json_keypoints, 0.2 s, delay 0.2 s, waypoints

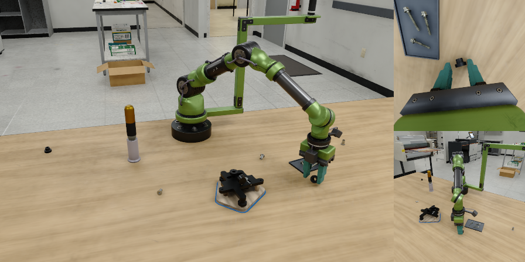R 443 309 785, -4 8 -100, 87 50 0, 38. Camera 1237 -277 1404, -87 21 -45, 24 97 0
{"arm": {"points": [447.8, 300.3, 904.8, 417.7, 294.9, 785.2, 467.9, 323.8, 785.3]}}

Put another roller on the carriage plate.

{"arm": {"points": [469.3, 264.1, 897.8, 420.7, 290.1, 787.3, 470.8, 319.0, 787.2]}}
